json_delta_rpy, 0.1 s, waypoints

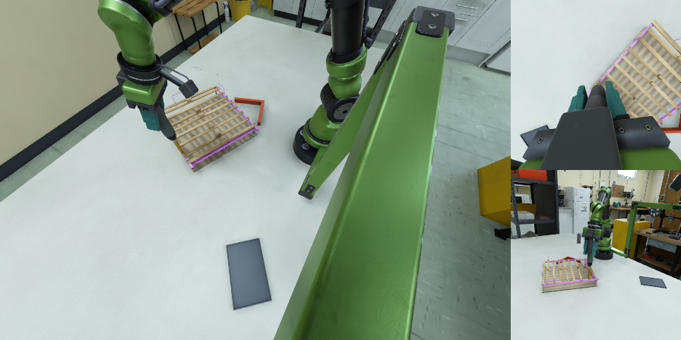R 386 289 210, 27 15 -95, 47 -88 0, 34. Camera 12 444 528, 23 -41 -88, -87 -49 0

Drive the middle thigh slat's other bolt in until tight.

{"arm": {"position": {"x": 0.0, "y": 0.0, "z": 4.0}, "rotation": {"roll": -0.1, "pitch": 0.0, "yaw": 0.6}, "grip": 0.00}}
